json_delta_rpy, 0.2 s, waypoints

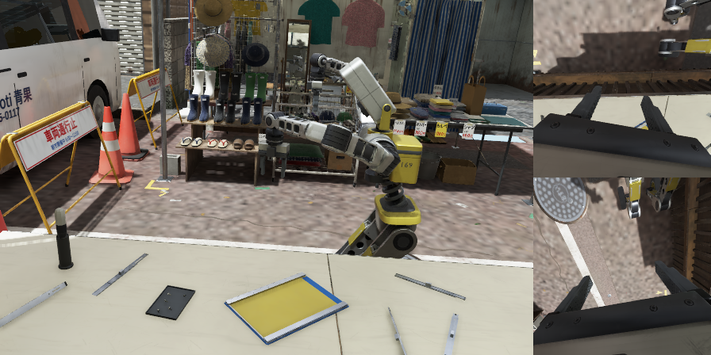R 308 -258 1199, -1 0 -100, 0 100 0, 110. L 465 207 1019, -1 -1 -100, -97 22 0, 70. Base. Camera 381 1866 1608, 6 -94 -34, -100 -8 5

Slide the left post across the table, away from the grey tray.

{"right": {"position": {"x": 0.1, "y": -0.1, "z": -0.3}}, "left": {"position": {"x": 8.8, "y": 37.3, "z": -29.0}, "rotation": {"roll": 0.0, "pitch": 0.0, "yaw": 16.0}}}
